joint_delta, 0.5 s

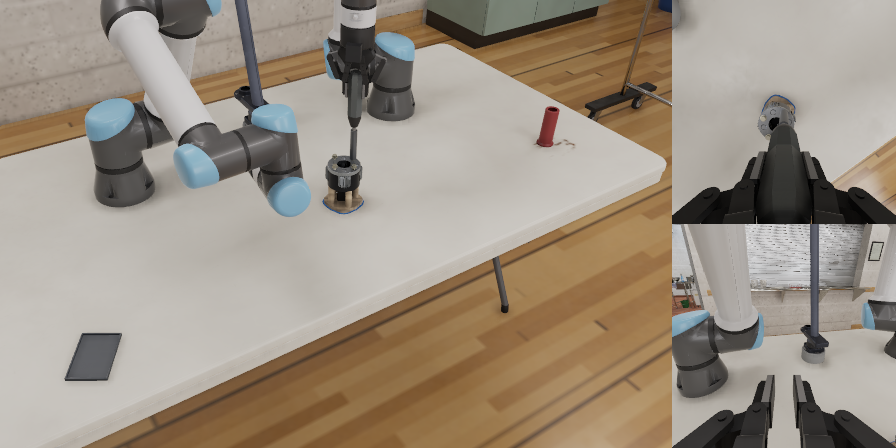R joints 3 28 86 34 76 2, 395 -210 240, -97 20 -17, 20 98 0, 17. L joints 32 -3 100 97 90 -12, 386 61 305, 1 -1 -100, 69 72 0, 32. Camera 1531 -727 985, -66 43 -61, 54 84 1

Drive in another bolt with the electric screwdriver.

R500500500500500501500 L513514444457500512490
